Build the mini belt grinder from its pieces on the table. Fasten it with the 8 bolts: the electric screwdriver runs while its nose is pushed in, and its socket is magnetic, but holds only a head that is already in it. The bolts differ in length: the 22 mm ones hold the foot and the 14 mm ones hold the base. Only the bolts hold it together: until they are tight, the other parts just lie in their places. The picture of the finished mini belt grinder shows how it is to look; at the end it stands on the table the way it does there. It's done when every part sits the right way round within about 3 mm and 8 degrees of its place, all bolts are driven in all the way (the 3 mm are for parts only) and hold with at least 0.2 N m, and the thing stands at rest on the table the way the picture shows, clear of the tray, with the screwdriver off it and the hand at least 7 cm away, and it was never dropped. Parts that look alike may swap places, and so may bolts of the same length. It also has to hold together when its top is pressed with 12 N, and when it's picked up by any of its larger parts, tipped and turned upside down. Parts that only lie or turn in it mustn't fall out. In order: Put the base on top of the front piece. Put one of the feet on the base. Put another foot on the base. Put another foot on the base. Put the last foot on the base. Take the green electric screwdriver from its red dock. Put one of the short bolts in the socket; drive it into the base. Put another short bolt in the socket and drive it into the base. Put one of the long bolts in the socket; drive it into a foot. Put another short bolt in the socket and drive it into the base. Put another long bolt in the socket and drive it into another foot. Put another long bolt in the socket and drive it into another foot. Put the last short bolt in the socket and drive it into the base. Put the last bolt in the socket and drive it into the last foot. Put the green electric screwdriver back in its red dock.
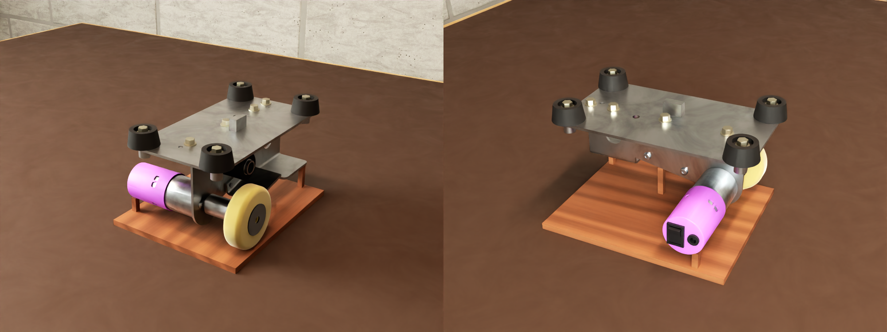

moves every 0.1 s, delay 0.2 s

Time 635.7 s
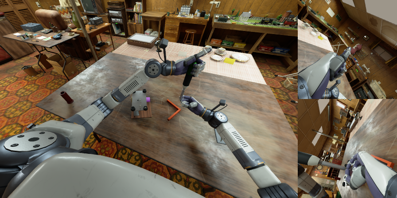C550 R543618350402480505501522598000t517541606i519555608m506545562r490543556l478542551e605618243 L558562340579505439439505421000t565405579i522465563m505468565r489469564l472458573e440608327 E522549

R500504500509500500500
R500503500
R500501500502500500500
hold
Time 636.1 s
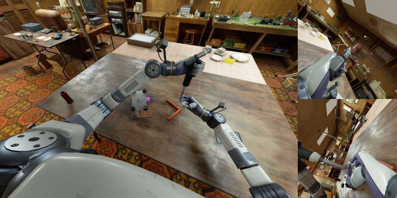C550 R543619350402480503501511599000t517541606i519554608m506545562r490543556l478542551e600622243 L558562340579505439439504421000t565405579i522465563m505468565r489469564l472458573e440608327 E522549

hold
hold
hold
hold
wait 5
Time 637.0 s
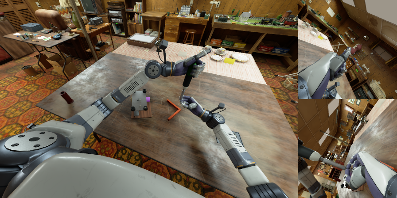C550 R543620350402480503501509600000t517540606i519554608m506545562r490543556l478542551e599622243 L558563340579505439439504421000t565405579i522465563m505468565r489469564l472458573e440608326 E522549

Rt503510494
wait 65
R500497499498500500500
R499495499496500500500
R499494499495500500500
R499493499496500500500
R499493500497500499500
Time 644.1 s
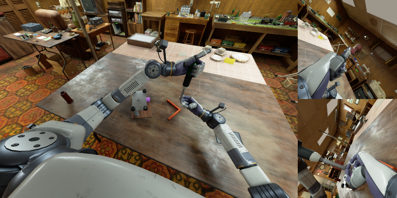C550 R543619350402480503501512599000t517540606i519554608m506545562r490543556l478542551e600622243 L558563340579505439439504421000t565405579i522465563m505468565r489469564l472458573e440608326 E522549

R499493501497500499500
R499494501498500500500
R500494500498500500500i503488491
hold
